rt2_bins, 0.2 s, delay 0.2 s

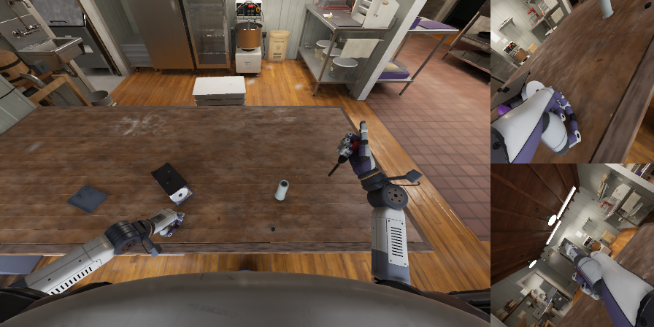R 513 -293 333, 44 87 21, 87 -48 16, 0, tips 68 94 80, 22 40 75, 5 33 61, -12 30 58, -27 40 69. L 335 284 2, 1 -5 -100, -88 48 -3, 4, tips 17 -33 106, 18 -61 108, 6 -43 69, -10 -41 61, -21 -40 56. Base. Head 0 52. Camera 125 0 699, 61 0 -79, 0 -100 0

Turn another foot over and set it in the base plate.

0 128 128 128 128 128 128 255 128 128 128 128 128 128 128 128 128 128 128 128 128 128 128 127 128 128 111 138 128 249 128 128 128 128 128 128 128 128 128 128 128 129 128 128 128 128 128 128 128 128
